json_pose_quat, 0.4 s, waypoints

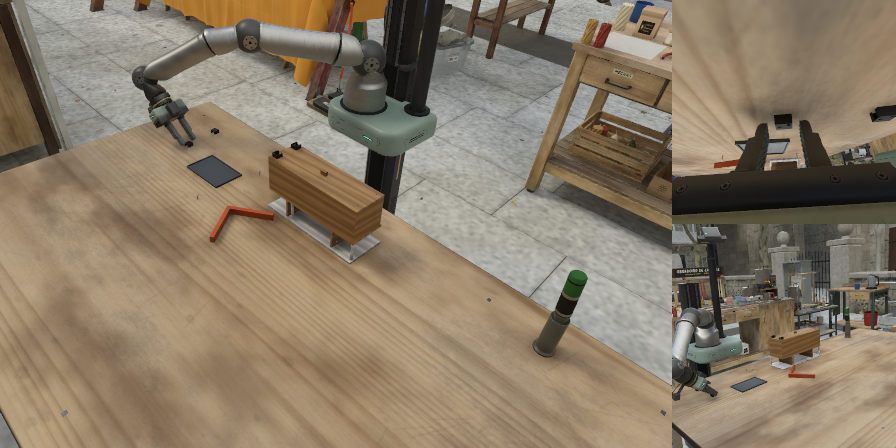R 574 -279 783, -12 70 -71, -99 -17 0, 34. Base. Camera 1247 1006 1620, -57 -51 -65, -70 71 6
{"arm": {"position": [0.574, -0.279, 0.783], "rotation": [0.246, -0.705, 0.597, 0.293], "gripper": 0.034}, "base": [0.000, 0.000, 0.000]}

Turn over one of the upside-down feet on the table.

{"arm": {"position": [0.574, -0.279, 0.777], "rotation": [0.243, -0.706, 0.600, 0.287]}}
